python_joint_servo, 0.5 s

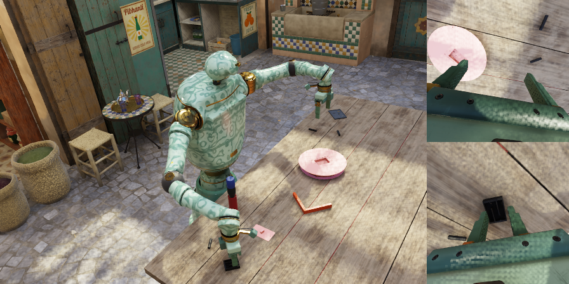R joints 63 58 -54 66 104 -103 -16, 529 -509 50, -1 0 -100, 77 -64 -1, 38. L joints 95 73 -73 107 137 -127 79, 454 399 235, 0 0 -100, 0 100 0, 110. Torso joints 271. Base. Camera 1156 -1188 1173, -58 61 -54, 77 63 -11
right.servo_j([1.105, 1.014, -0.944, 1.147, 1.821, -1.806, -0.272])
right.gripper.move(0.038)
left.servo_j([1.657, 1.274, -1.283, 1.867, 2.385, -2.209, 1.374])
left.gripper.move(0.110)
torso.move(0.271)
base.move(0.000, 0.000, 0.000)

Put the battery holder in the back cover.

right.servo_j([1.062, 1.036, -0.943, 1.175, 1.809, -1.763, -0.268])
right.gripper.move(0.018)
left.servo_j([1.657, 1.275, -1.282, 1.867, 2.385, -2.209, 1.373])
